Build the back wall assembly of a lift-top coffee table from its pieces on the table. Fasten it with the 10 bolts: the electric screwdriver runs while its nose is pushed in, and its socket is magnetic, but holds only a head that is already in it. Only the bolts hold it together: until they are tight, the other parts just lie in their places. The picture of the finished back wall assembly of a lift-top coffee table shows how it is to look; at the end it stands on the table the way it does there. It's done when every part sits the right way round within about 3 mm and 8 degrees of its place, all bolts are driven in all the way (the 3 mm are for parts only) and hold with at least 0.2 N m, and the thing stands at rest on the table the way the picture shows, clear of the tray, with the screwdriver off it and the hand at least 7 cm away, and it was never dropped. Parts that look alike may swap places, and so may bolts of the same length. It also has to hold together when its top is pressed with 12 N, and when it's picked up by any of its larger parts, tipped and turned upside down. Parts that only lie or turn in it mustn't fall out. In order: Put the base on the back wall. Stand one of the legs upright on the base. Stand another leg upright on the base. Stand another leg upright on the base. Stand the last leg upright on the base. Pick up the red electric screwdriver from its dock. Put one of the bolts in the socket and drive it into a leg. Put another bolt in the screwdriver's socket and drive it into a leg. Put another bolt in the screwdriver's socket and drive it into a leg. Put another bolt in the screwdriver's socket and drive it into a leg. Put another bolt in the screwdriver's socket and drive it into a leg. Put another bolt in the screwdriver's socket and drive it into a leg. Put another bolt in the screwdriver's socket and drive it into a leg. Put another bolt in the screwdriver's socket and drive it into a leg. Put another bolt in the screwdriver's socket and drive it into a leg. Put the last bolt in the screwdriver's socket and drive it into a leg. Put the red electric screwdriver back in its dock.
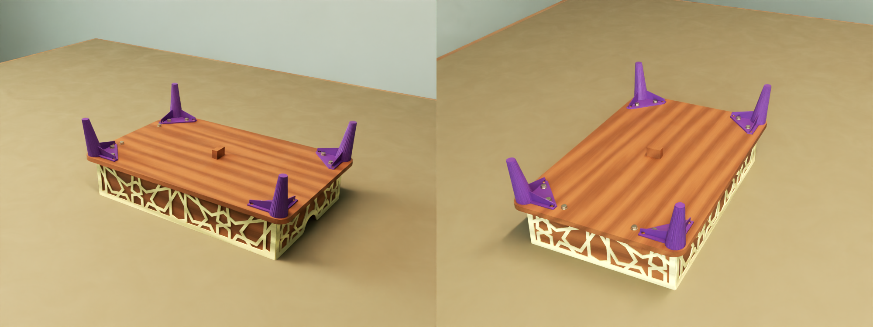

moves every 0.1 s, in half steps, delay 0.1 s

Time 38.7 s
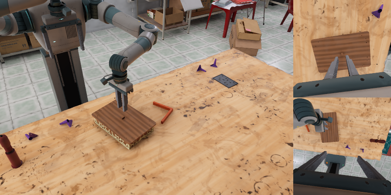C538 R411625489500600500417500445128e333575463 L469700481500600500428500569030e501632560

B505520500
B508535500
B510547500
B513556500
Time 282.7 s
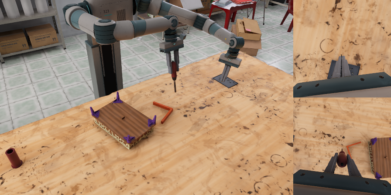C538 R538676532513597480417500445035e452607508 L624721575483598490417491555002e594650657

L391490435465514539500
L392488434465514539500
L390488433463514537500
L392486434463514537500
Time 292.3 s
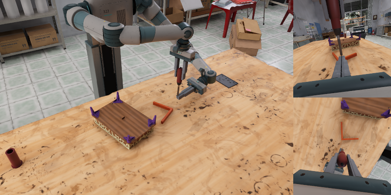C538 R546681526499600500425499566035e461613514 L546717526419519445444500583001e567691641

hold
hold
hold
R497494500
hold
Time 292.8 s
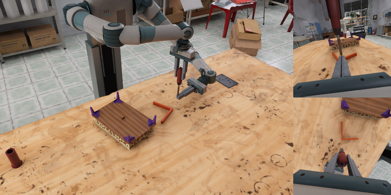C538 R546681526500600500425500566035e461613514 L546718526419519445444500583001e567691641

hold
hold
hold
hold
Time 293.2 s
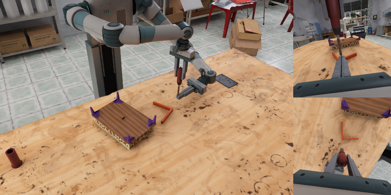C538 R546681526500600500425500566035e461613514 L546717526419519445444500583001e567691641

hold
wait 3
R497494500
hold
hold
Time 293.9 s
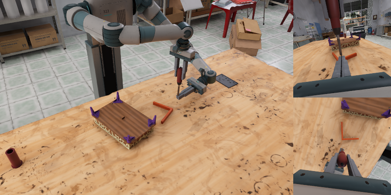C538 R546681526500600500425500566035e461613514 L546717526419519445444500583002e567691641

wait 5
R498500503
R499502502500498500500
R499504502500486500500
R499502502500470500500
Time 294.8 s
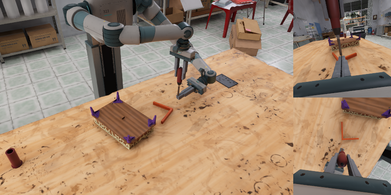C538 R546681526500600500425500566035e461613514 L546717526419519445444500583002e567691641

R496500502500458500500
R496498502500450500500
R496498502500446500500
R494498501500444500500
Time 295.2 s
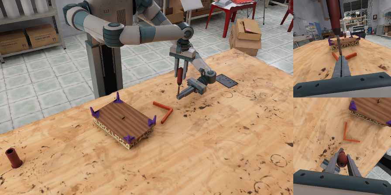C538 R546682526500600500413500549035e462613514 L546718526419520445444500583002e567691641

R494498501500444500500
R494498501500446500500
R494498501500446500500
R496500502500446500500
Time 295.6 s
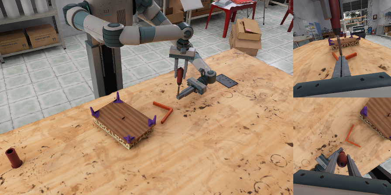C538 R546682526500600500402500522035e461613514 L546718526419520445444500583002e567691641

R497500500500444500500
R497498500500444500500
R497498500500444500500
R497498500500446500500
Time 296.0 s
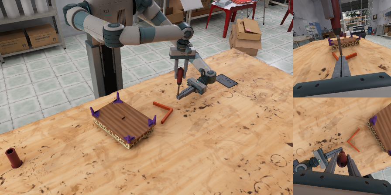C538 R546682526500600501400500493035e461614514 L546718526419520445444500583002e567690641

R497498500500446500500
R497498500500446500500
R497498500498444499500
R497498500498446499500
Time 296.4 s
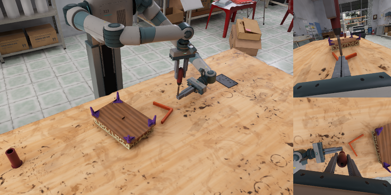C538 R546682526499600501406500465035e462614514 L546718526419520445444500583002e567690641

R497498500498458499500
R497498500500474500500
hold
hold
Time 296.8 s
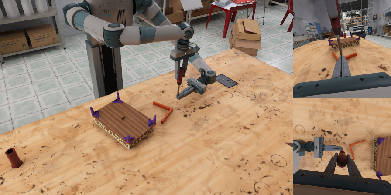C538 R546681526499600500416500446035e462614514 L546718526419520445444500583002e567690641

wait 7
R497496500
R497494500
R497492500
hold
R497494500
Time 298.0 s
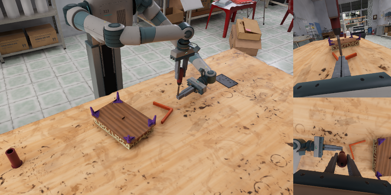C538 R546681526499600501417500445035e462614514 L546717526419519445444500583002e567690641

hold
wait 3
R497494500498500499500
R497486500495500496500
R494478501492500494500
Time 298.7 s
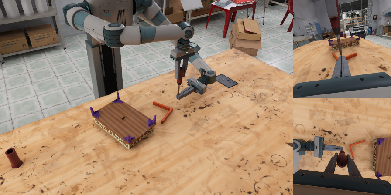C538 R546681526499600500417499445035e462614514 L546717526419519445444500583002e567691641

R487474507487500490500
R476476514484500488500 L496498502
R466480521480500487500
R458482528478500486500
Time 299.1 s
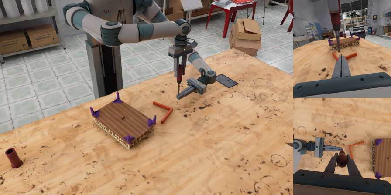C538 R545678527504600493417500445035e459611512 L546717526419519445444500583002e567691641

R458484528478500486500
R462486526481500488500
R474490518489500491500
hold
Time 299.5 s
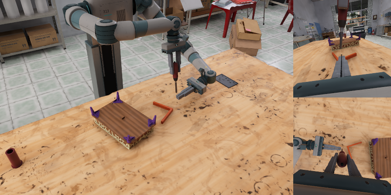C538 R539676531511598482417500445035e454607509 L545717526419519445444500583002e567691641

hold
hold
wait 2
R496496502498500499500
R496496502
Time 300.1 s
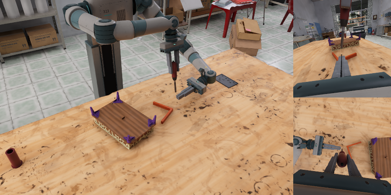C538 R538676531513597481417500445035e453607508 L545718526419519445444500583002e567691641

hold
hold
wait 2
R505502504
R514512508
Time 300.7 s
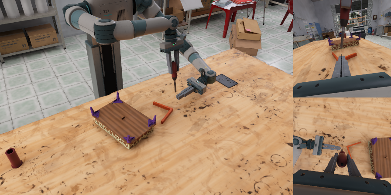C538 R538676532513597480417500445035e453606508 L545718526419519445444500583002e567691641

R517522511
R515528509
R508524506
L497498500
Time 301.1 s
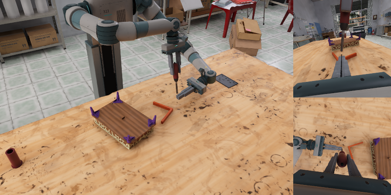C538 R541680533513597480417500445035e455608509 L546718526419519445444500583002e567691641

hold
hold
hold
hold
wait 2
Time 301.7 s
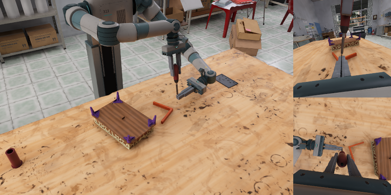C538 R541681533513597480417500445035e456610510 L546718526419519445444500583002e567691641

R497500500
R497502500
R496504499
R496504499
R496506499
hold
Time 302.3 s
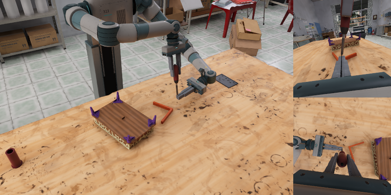C538 R541682533513597480417500445035e456610510 L546718526419519445444500583002e567691641

hold
R496496502
hold
hold
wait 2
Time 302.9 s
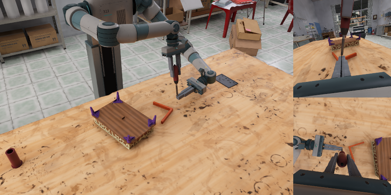C538 R541683533513597480417500445035e455611509 L545718526419519445444500583002e567691641

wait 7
R498498499
hold
R501500498
R501498496502500501500
R503498492505500504500
